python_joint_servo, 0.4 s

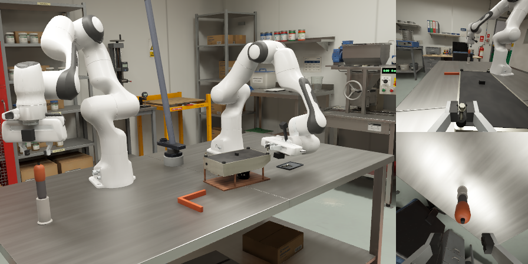R joints -2 -25 -61 145 -29 51 4, 258 -745 1006, 0 0 -100, 71 71 0, 55. L joints -2 35 2 127 83 97 21, 500 142 903, -14 -98 11, -99 15 6, 11. Camera 1541 -1150 1297, -75 64 -19, 65 76 -3
right.servo_j([-0.034, -0.442, -1.058, 2.537, -0.502, 0.899, 0.066])
right.gripper.move(0.055)
left.servo_j([-0.035, 0.615, 0.039, 2.217, 1.452, 1.701, 0.373])
left.gripper.move(0.011)

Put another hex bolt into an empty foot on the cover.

left.servo_j([-0.036, 0.629, 0.039, 2.212, 1.450, 1.700, 0.364])
left.gripper.move(0.000)
